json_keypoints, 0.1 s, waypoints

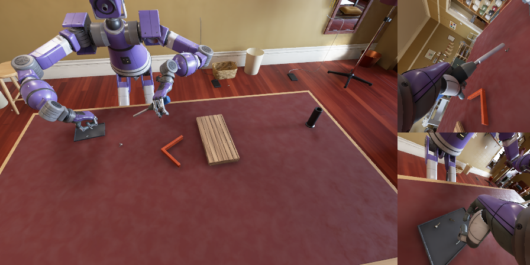R 490 -172 31, 0 0 -100, -66 75 0, 2, tips 18 34 106, 19 60 108, 7 44 74, -10 40 66. L 554 218 142, 51 17 -84, -74 60 -33, 0, tips 19 -67 115, 22 -75 125, 5 -43 121, -13 -61 121. Base. Camera 1299 254 789, -67 12 -73, 16 99 2
{"right": {"points": [490.3, -171.6, 151.2, 497.1, -179.9, 31.2, 482.5, -163.3, 31.2], "thumb": [17.9, 34.5, 106.3], "index": [18.6, 59.7, 108.0], "middle": [6.7, 43.6, 73.8], "ring": [-9.8, 40.3, 65.8]}, "left": {"points": [492.7, 197.8, 243.2, 546.4, 223.7, 138.6, 561.1, 211.8, 145.1], "thumb": [19.0, -66.5, 114.8], "index": [21.6, -74.9, 125.1], "middle": [4.7, -42.5, 121.0], "ring": [-12.6, -61.2, 121.3]}, "base": [0.0, 0.0, 0.000]}

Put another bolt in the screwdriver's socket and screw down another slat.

{"right": {"points": [490.1, -170.7, 151.3, 496.8, -179.7, 31.4, 482.0, -163.5, 31.3], "thumb": [18.0, 34.3, 106.3], "index": [18.6, 59.8, 108.0], "middle": [6.7, 43.5, 73.9], "ring": [-9.9, 40.6, 65.3]}, "left": {"points": [492.2, 195.2, 244.4, 545.7, 220.5, 139.5, 560.4, 208.6, 146.0], "thumb": [21.2, -94.0, 92.9], "index": [20.6, -64.9, 124.0], "middle": [4.6, -38.1, 119.6], "ring": [-12.6, -61.3, 121.3]}, "base": [-0.2, 0.2, 0.000]}
